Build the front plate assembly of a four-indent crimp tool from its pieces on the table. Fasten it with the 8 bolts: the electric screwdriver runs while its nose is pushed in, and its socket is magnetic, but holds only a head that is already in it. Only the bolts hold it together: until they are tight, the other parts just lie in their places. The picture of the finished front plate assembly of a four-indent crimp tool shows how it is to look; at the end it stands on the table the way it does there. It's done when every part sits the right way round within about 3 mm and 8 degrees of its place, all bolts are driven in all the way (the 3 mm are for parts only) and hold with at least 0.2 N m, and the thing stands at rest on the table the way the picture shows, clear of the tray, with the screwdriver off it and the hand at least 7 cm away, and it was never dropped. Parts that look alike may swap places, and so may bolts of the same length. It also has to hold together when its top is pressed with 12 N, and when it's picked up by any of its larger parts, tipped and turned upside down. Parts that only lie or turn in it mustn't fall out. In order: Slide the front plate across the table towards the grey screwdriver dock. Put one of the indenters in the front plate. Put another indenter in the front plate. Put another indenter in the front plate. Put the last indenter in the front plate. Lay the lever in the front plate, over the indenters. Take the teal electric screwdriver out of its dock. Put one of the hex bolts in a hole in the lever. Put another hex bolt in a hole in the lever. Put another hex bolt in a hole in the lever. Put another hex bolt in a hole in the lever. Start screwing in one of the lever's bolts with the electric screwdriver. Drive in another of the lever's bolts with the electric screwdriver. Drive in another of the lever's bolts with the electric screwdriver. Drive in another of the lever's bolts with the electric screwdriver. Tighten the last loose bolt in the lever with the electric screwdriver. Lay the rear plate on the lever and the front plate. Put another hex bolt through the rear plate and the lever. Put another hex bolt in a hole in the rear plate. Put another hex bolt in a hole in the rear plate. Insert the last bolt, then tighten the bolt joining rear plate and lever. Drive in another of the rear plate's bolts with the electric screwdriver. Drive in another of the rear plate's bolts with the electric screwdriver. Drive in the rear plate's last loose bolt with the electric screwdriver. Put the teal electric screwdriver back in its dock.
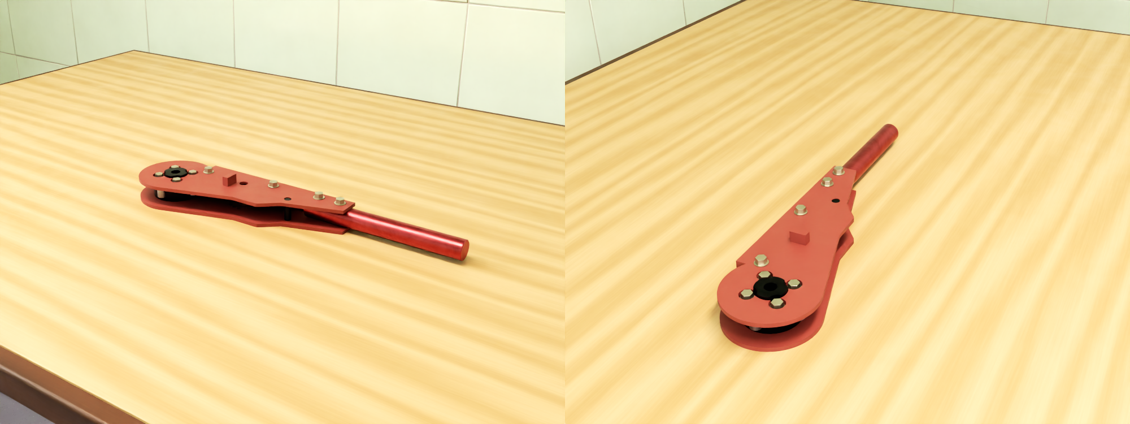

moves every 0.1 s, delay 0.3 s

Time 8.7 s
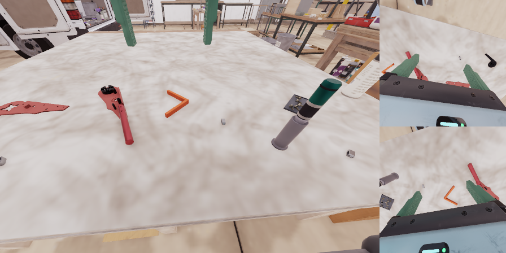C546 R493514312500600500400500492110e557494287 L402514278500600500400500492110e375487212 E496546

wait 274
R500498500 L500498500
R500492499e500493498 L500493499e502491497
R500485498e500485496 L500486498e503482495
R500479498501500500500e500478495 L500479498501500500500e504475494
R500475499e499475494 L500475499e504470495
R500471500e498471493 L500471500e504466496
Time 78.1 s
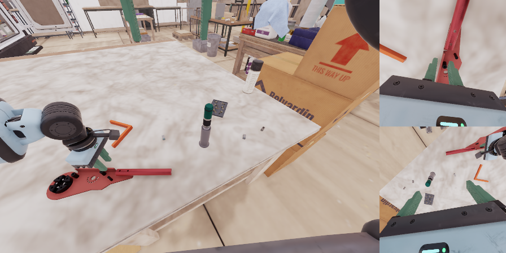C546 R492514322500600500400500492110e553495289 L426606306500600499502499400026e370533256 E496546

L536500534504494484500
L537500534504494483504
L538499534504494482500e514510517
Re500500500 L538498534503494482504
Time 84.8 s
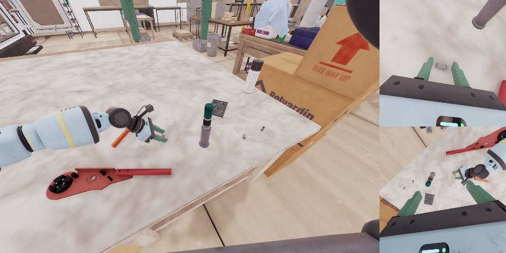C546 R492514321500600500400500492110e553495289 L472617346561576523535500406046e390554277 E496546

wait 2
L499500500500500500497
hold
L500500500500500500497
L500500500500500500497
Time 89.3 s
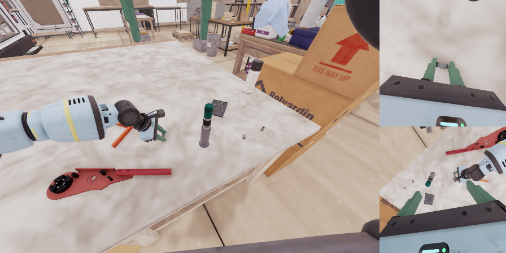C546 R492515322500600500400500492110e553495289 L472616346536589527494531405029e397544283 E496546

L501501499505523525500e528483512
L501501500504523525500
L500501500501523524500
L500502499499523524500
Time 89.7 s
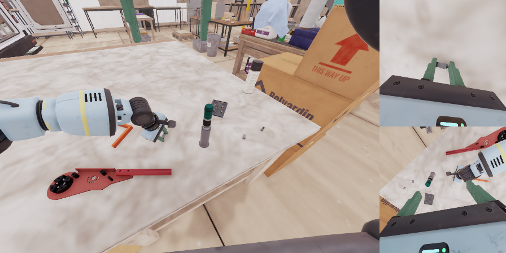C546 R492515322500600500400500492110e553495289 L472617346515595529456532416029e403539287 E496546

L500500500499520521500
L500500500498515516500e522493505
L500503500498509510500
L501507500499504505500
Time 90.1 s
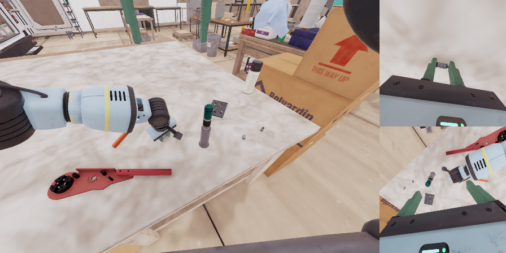C546 R492515322500600500400500492110e553495289 L472618346491595529422511439029e416534291 E496546

L501505500
hold
hold
hold
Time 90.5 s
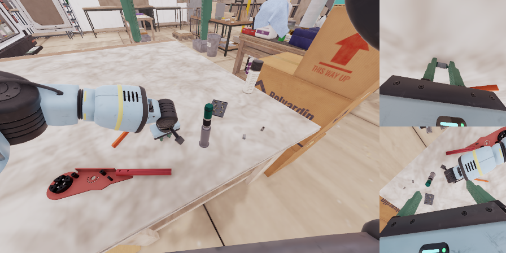C546 R492514322500600500400500492110e553495289 L472618346482594529414499449029e423533293 E496546

hold
hold
L500501500
L500503500
L500504500500501500500
L500500500500500500500
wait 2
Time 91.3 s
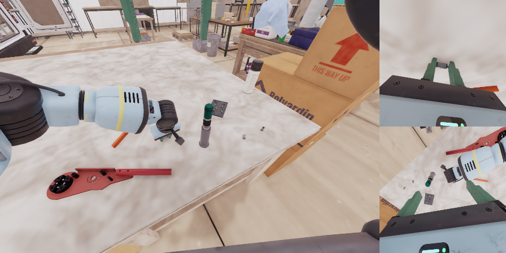C546 R492514322500600500400500492110e553495289 L472619346482594529414499448029e423533293 E496546

hold
hold
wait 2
L500500500500500500514
L500500500500501500500
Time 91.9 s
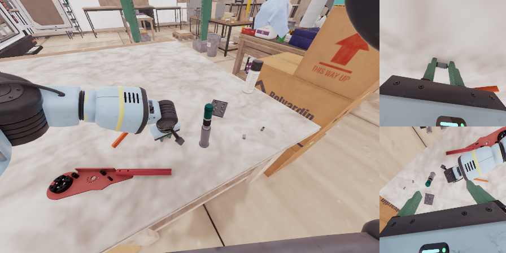C546 R492514322500600500400500492110e553495289 L472619346482594529414499448029e423533293 E496546

hold
hold
hold
hold
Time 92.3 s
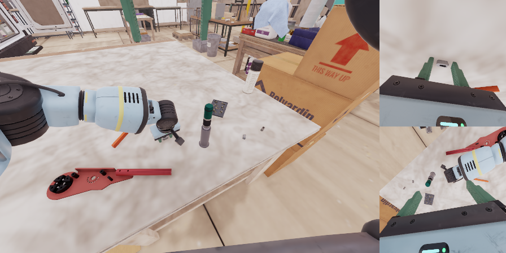C546 R492514322500600500400500492110e553495289 L472619346482594529414499449043e423533293 E496546

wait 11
L499493500
L499484500
L501474500
L502468500500500500503
L501472500497507501500
L500481501494516503497e498489498
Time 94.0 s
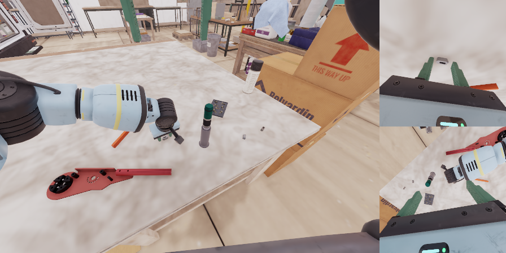C546 R492514322500600500400500492110e553495289 L472616346482594529414499449043e422532292 E496546

Re500500500 L500491501491524504500
L500497501490529504497e499500500
L499503499489531504500
L500497502490532503496
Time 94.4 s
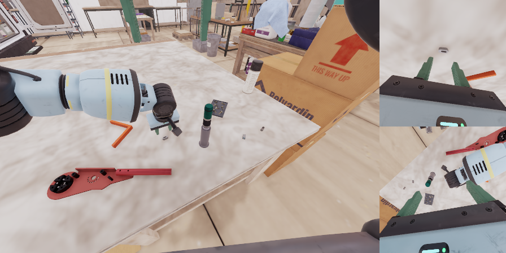C546 R492516322500600500400500492110e553496290 L472606346483595527409496459043e420527292 E496546

L500503498490532503500
L500500500491532502500
L500500500491533501500
L501501500491533500496e500506501
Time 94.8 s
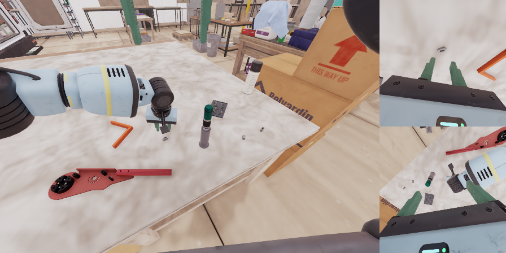C545 R492516322500600500400500492110e553496290 L472605346489598518401487505036e420529292 E496546

L501501501492533499500
L501500500493533498500
L500500500494529498500
L499505501495524498500e502506501
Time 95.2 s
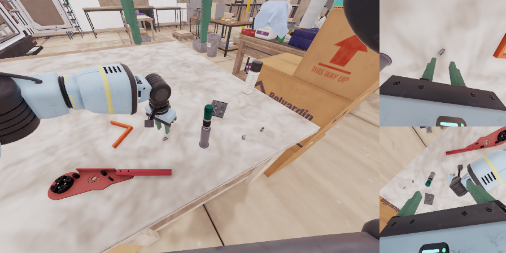C546 R493514322500600500400500492110e552495289 L472604346495600508418491557032e419531292 E496546

L499510501497515499500
L500514500
L500511500500501500500
L500504500
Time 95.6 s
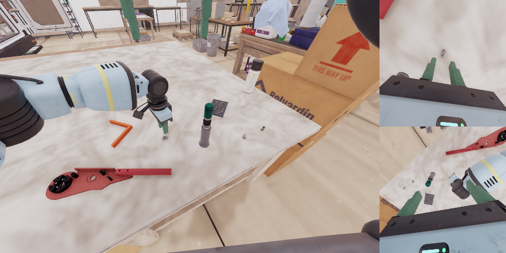C546 R492514321500600500400500492110e553495289 L472605346500600500447500585032e420534292 E496546

hold
L500500500
hold
hold
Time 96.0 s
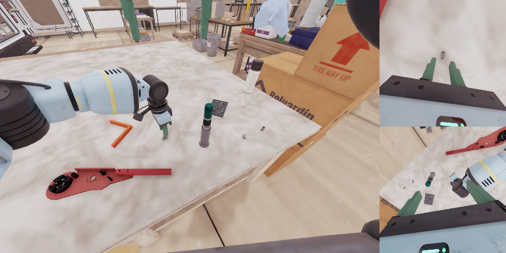C546 R492514321500600500400500492110e553495289 L472608346500600500449500586032e420536292 E496546

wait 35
L500504500500499500500
L500511499500498500500
L500516499499498500500
L500516499
L500514500500499500500
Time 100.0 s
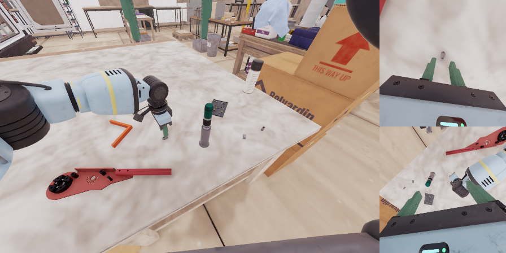C546 R492514321500600500400500492110e552495289 L472610346500600500448500585032e420537292 E496546

L500511500
L500507500
L500504500
hold
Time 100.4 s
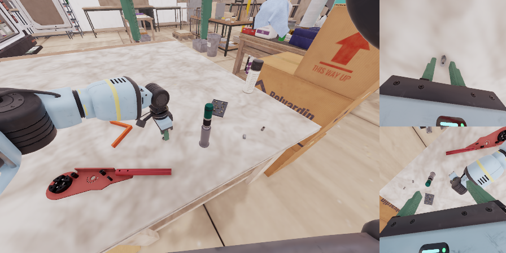C546 R492514321500600500400500492110e552495289 L472616346500600500446500584032e421541293 E496546

hold
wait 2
L500499500500500500497
hold
L500500500500500500497
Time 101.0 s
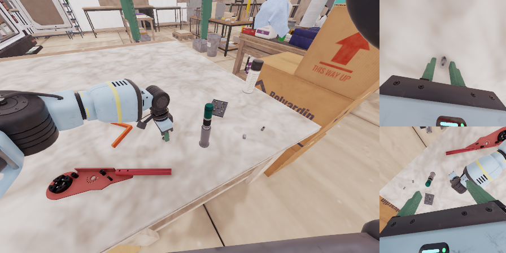C546 R492514321500600500400500492110e552495289 L472617346500600500446500584032e421541293 E496546

hold
L500500500500500500497
hold
L500500500500500500497
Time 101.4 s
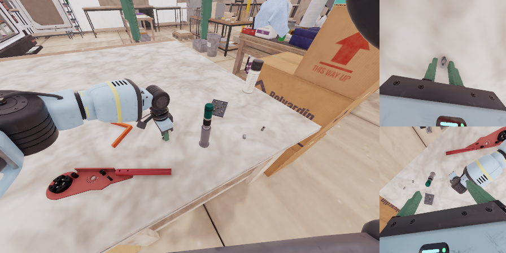C546 R492514321500600500400500492110e552495289 L472617346500600500446500584027e421541293 E496546

hold
L500500500500500500497
hold
L500500500500500500497
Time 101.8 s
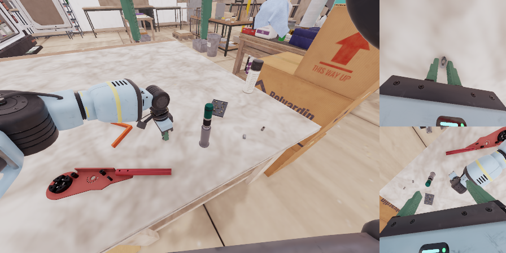C546 R492514321500600500400500492110e552495289 L472617346500600500446500584021e421541293 E496546

hold
L500500500500500500497
hold
L500500500500500500497
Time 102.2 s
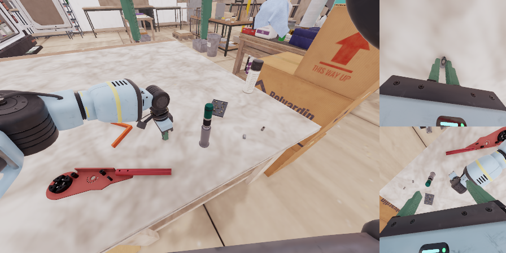C546 R492514321500600500400500492110e552495289 L472617346500600500446500584015e421541293 E496546

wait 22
L500493500
L500482501
L496470498500498500500e493480497
L489463493500497500500
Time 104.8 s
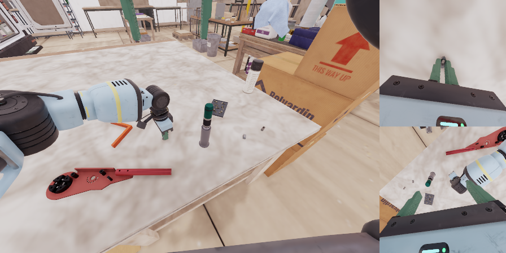C546 R492514321500600500400500492110e552495289 L472617346500600500446500584011e421541293 E496546

L477469487500493500500
L465485479500488500500
L457496476500485500500e456489480
Re500500500 L455501475499484500500
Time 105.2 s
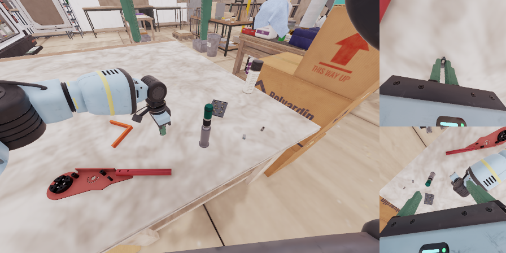C546 R492514322500600500400500492110e553495289 L470606345500600500444500583011e417535291 E496546

L456502475499485500500e459494475
L456503472499485500500
L457496475500485500500
L456501474499485500500
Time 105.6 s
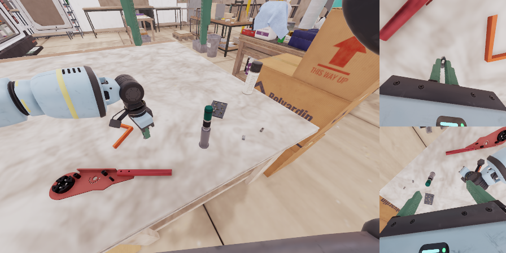C545 R492516322500600500400500492110e553496289 L453603336500600501429499570011e399531284 E496546

L456500476500485500500e467499467
L456500476500485500500
L457500475500485500500
L456500475499485501500
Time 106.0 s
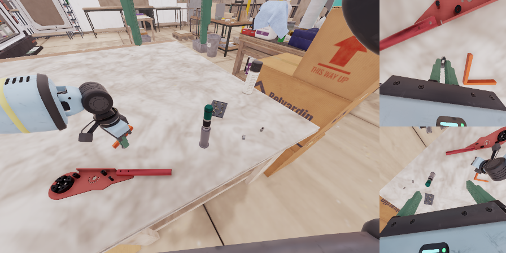C546 R492516322500600500400500492110e553496290 L434604324500600500415500552011e382531271 E496546

L455500475499485501500
L456500474500485500500
L457501474500485500500
L458501474500486500500
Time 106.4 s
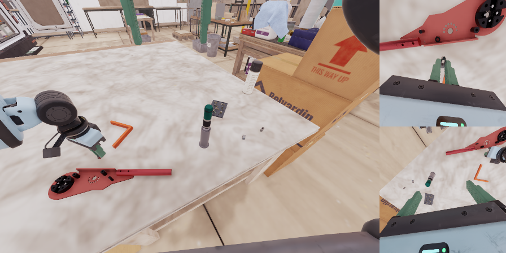C546 R492516322500600500400500492110e553496290 L415604314500600500405500531011e369532255 E496546

L463504478499487500500
L469510483499490500500
L480515489500494501500
L492518495500497501500
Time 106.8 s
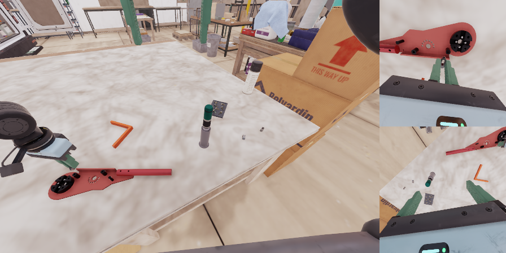C546 R492516322500600500400500492110e553496290 L396604302500600500400500510011e360536235 E496546

L499514498
hold
hold
hold
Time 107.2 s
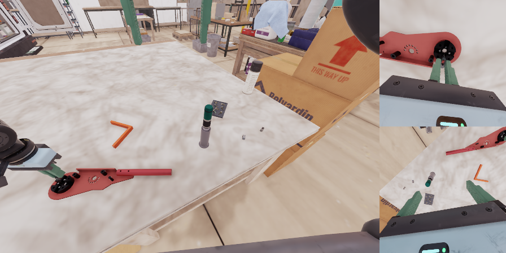C546 R492516322500600500400500492110e553496290 L387610297500600500400500499011e358540228 E496546

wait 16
L499501501
L499502501
L499504501
L499504501
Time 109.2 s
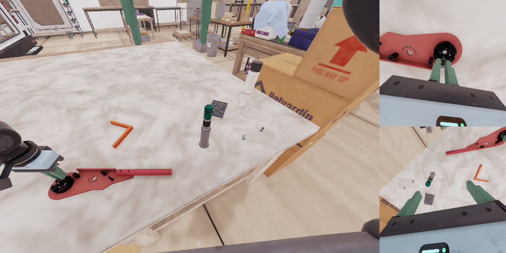C546 R492516322500600500400500492110e553496289 L387612297499600500400499499011e358540228 E496546

L500504501
L500503500
hold
L499501499
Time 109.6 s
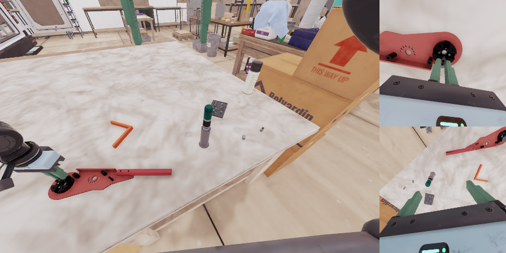C546 R492516322500600500400500492110e553496289 L387613297499600499400499499011e358540228 E496546

hold
hold
hold
L500501500
